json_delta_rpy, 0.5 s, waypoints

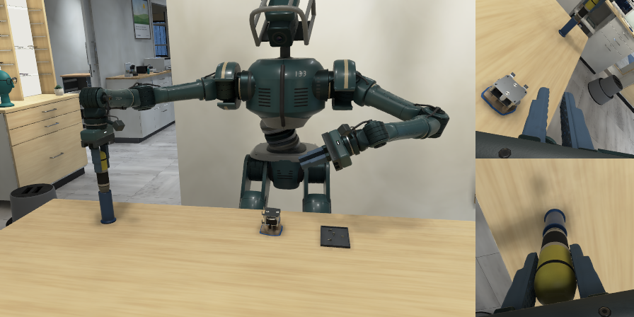R 491 -520 182, 0 -1 -100, 100 0 0, 35. L 443 88 200, 8 -92 -38, -84 -27 47, 15. Base. Camera 1529 115 530, -94 -19 -28, -19 98 -3

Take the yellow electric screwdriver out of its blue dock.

{"right": {"position": {"x": -0.2, "y": -0.4, "z": 51.6}, "rotation": {"roll": 0.0, "pitch": -0.1, "yaw": -0.1}, "grip": 0.00}, "left": {"position": {"x": 7.5, "y": 9.5, "z": -14.2}, "rotation": {"roll": 9.1, "pitch": -11.0, "yaw": -7.1}, "grip": 0.08}}
